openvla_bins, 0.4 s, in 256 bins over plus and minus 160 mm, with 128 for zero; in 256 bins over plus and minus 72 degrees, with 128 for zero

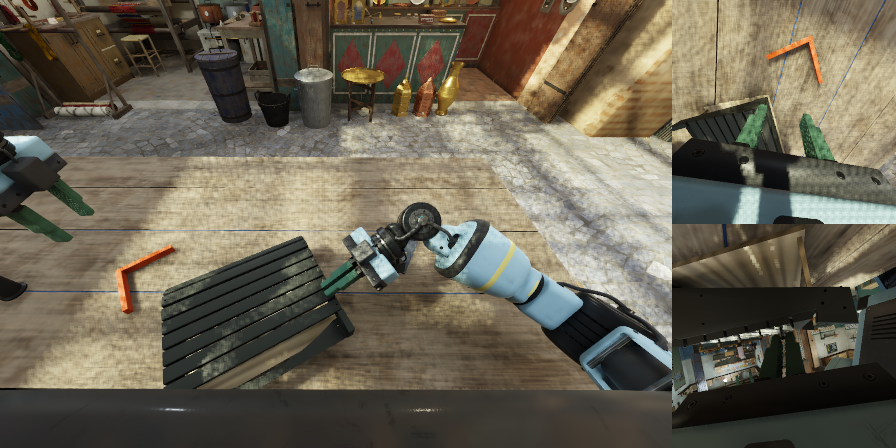R -12 123 436, -79 61 7, 47 68 -57, 6. L -437 -4 370, 0 64 77, -6 -77 64, 46. Base. Head 0 50. Camera 537, 0 -64 -77

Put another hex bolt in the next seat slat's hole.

132 127 131 119 115 139 0 128 128 128 128 128 128 106 128 128 128 128 128
